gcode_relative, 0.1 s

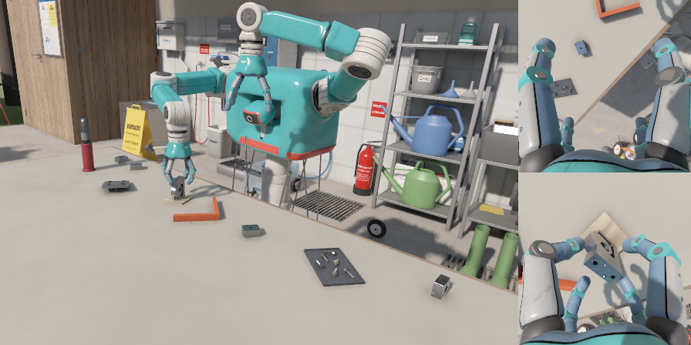R 465 11 72, 0 0 -100, -90 -44 0, 61, tips 0 -38 123, 35 0 123, 0 36 123, -36 0 123. L 390 252 338, 0 0 -100, 0 -100 0, 126, tips 0 73 123, 73 0 123, 0 -73 123, -73 0 123. Base. Camera 1041 986 470, -66 -69 -31, -73 68 6

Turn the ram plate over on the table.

T1 G91 G1 X-1.1 Y0.6 Z8.7 A0.0 B0.0 C0.0 S58.6
T2 G91 G1 X-0.1 Y0.0 Z-0.5
